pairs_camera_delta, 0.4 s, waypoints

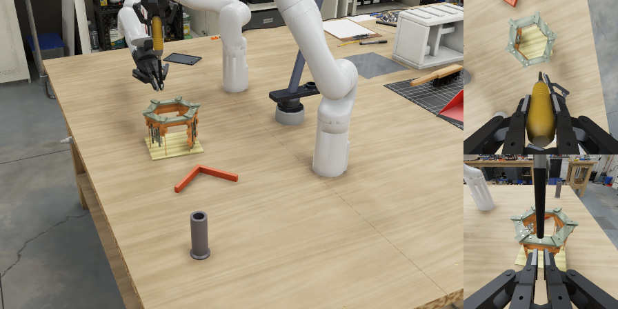R -241 -230 1688, 41 77 -49, -89 23 -38, 8. L -224 -377 1561, 0 86 51, -100 3 -5, 30. Camera 827, 0 -86 -51

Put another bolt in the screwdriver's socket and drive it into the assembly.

R: position x=+31 y=+12 z=-17 grip=+1 | L: position x=+68 y=+48 z=-84 rotation rx=+0.1 ry=+23.2 rz=+13.7 grip=-30
